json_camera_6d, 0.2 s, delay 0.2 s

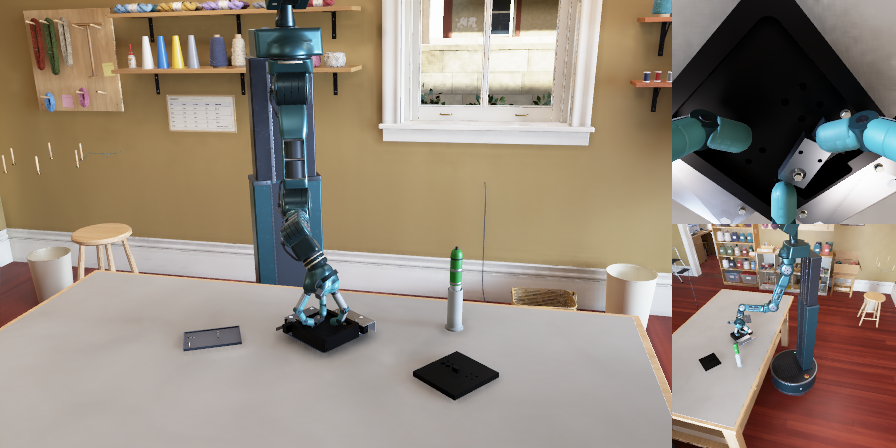R -35 255 1649, 3 95 31, -86 -14 49, 49, tips 0 -33 137, 29 16 137, -28 16 137. Base. Camera 1548, -3 -95 -30
{"arm": {"position": [-0.035, 0.255, 1.649], "rotation": [-0.510, 0.279, -0.813, -0.860, -0.138, 0.492], "gripper": 0.049, "thumb": [0.000, -0.033, 0.137], "index": [0.029, 0.016, 0.137], "middle": [-0.028, 0.016, 0.137]}, "base": [0.000, 0.000, 0.000]}

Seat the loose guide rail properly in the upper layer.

{"arm": {"position": [-0.035, 0.256, 1.650], "rotation": [-0.510, 0.279, -0.814, -0.860, -0.137, 0.492], "gripper": 0.033, "thumb": [0.000, -0.023, 0.136], "index": [0.020, 0.011, 0.136], "middle": [-0.020, 0.011, 0.136]}, "base": [0.000, 0.000, 0.000]}
